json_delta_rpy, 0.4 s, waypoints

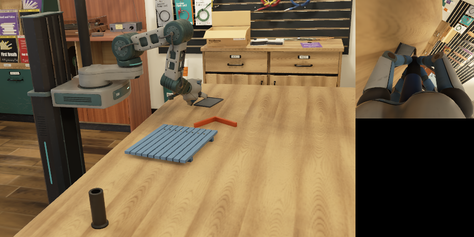R 453 308 828, 9 91 -41, 32 37 87, 24, tips 0 -22 155, 20 0 155, 0 21 155, -21 0 155. Base. Camera 994 -1667 1400, -30 90 -32, 95 30 -5

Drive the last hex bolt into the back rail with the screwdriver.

{"arm": {"position": {"x": 15.5, "y": 11.5, "z": 66.1}, "rotation": {"roll": -20.9, "pitch": -0.2, "yaw": 2.2}, "grip": 0.06, "thumb": {"thumb_x": -1.0, "thumb_y": 18.8, "thumb_z": -10.6}, "index": {"index_x": -27.0, "index_y": 1.0, "index_z": -17.0}, "middle": {"middle_x": -5.0, "middle_y": -32.0, "middle_z": -21.0}, "ring": {"ring_x": 33.0, "ring_y": 1.0, "ring_z": -23.0}}, "base": {"forward": -0.1, "left": 0.0, "turn_left": 0.0}}
